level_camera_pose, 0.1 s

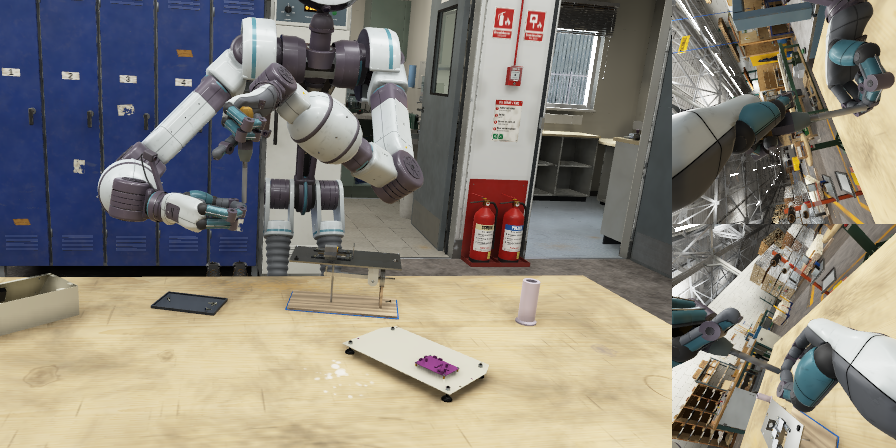R -170 281 1215, 94 2 34, 34 14 -93, 0, tips 24 49 133, 28 65 136, 9 54 86. L -134 131 1164, 49 40 -78, 82 9 56, 0, tips 84 -118 98, 31 -45 89, 8 -47 77. Base. Camera 532, 2 24 97, 100 -6 0
R458570554594502534534514407000t500500500i500500500m500500500 L467533541549540422582509556000t500500500i500500500m500500500 B500500500

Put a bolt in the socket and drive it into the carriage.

R457570553t501504498i500497499 L467533541549540422582510556000t499500501i500500496m500497495
